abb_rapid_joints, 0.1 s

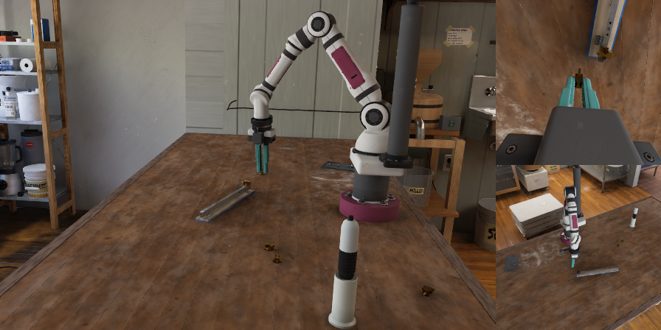R joints 21 31 115 -22 40 -94, 327 -156 76, -4 -10 -99, 95 -32 -1, 11. Camera 251 1308 470, 8 -96 -25, -100 -9 2
MoveAbsJ [21.2,30.6,115.3,-21.7,39.9,-93.6], vmax, fine, tool0;
g_MoveTo 10.8;

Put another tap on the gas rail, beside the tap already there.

MoveAbsJ [19.9,31.6,112.0,-20.6,44.5,-78.3], vmax, fine, tool0;
g_MoveTo 0.0;
